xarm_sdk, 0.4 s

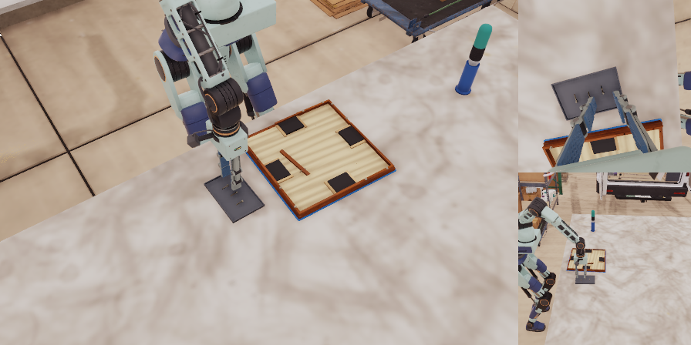R 462 -234 38, 0 0 -100, -100 0 0, 40. Base. Camera 1214 -636 1099, -53 34 -78, 56 83 -1
arm.set_servo_cartesian([461.8, -234.5, 38.3, 179.8, 0.2, -90.3])
arm.set_gripper_position(249)
base.move(0.0, 0.0, 0.0)

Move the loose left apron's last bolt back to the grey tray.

arm.set_servo_cartesian([461.8, -234.2, 60.7, 179.9, 0.2, -90.2])
arm.set_gripper_position(432)
base.move(0.0, -0.1, 0.0)
